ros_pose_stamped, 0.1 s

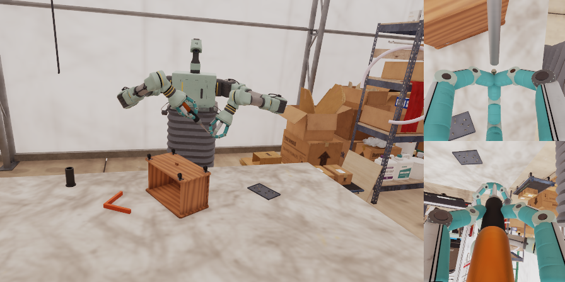R 509 23 380, -23 68 -70, -97 -8 24, 22, tips 0 -21 144, 17 9 144, -15 8 144. L 471 130 263, 17 -48 -86, -67 -70 26, 0, tips 0 7 132, 7 -5 132, -7 -4 133. Base. Camera 1886 92 705, -95 2 -31, 0 100 6
right_pose: {position: {x: 0.5089, y: 0.0229, z: 0.3803}, orientation: {x: -0.647, y: 0.655, z: 0.351, w: 0.169}}
right_gripper: {position: 0.0221}
right_thumb: {thumb_x: 0.0000, thumb_y: -0.0209, thumb_z: 0.1441}
right_index: {index_x: 0.0167, index_y: 0.0090, index_z: 0.1438}
right_middle: {middle_x: -0.0152, middle_y: 0.0081, middle_z: 0.1435}
left_pose: {position: {x: 0.4713, y: 0.1297, z: 0.2629}, orientation: {x: 0.907, y: -0.331, z: 0.165, w: 0.203}}
left_gripper: {position: 0.0000}
left_thumb: {thumb_x: 0.0000, thumb_y: 0.0075, thumb_z: 0.1322}
left_index: {index_x: 0.0067, index_y: -0.0045, index_z: 0.1323}
left_middle: {middle_x: -0.0065, middle_y: -0.0038, middle_z: 0.1326}
base: {forward: 0.0000, left: 0.0000, turn_left: 0.000}

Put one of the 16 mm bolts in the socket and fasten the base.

right_pose: {position: {x: 0.5061, y: 0.0300, z: 0.3735}, orientation: {x: -0.647, y: 0.655, z: 0.351, w: 0.169}}
right_gripper: {position: 0.0074}
right_thumb: {thumb_x: 0.0000, thumb_y: 0.0047, thumb_z: 0.1283}
right_index: {index_x: -0.0154, index_y: -0.0095, index_z: 0.1176}
right_middle: {middle_x: 0.0164, middle_y: -0.0094, middle_z: 0.1175}
left_pose: {position: {x: 0.4712, y: 0.1300, z: 0.2633}, orientation: {x: 0.906, y: -0.331, z: 0.166, w: 0.204}}
left_thumb: {thumb_x: 0.0000, thumb_y: 0.0052, thumb_z: 0.1302}
left_index: {index_x: 0.0029, index_y: -0.0011, index_z: 0.1291}
left_middle: {middle_x: -0.0019, middle_y: -0.0010, middle_z: 0.1288}
